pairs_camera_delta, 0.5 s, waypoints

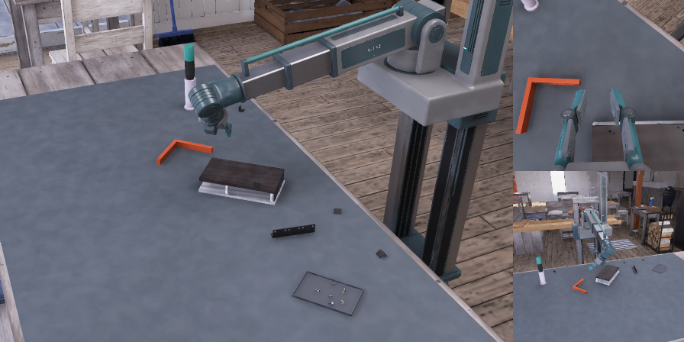R -106 -120 2010, 15 30 94, 97 16 -20, 34. Base. Camera 1097, 2 -84 -54

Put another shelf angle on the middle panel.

position x=+77 y=+48 z=-58 rotation rx=-7.7 ry=-2.1 rz=-0.3 grip=+4
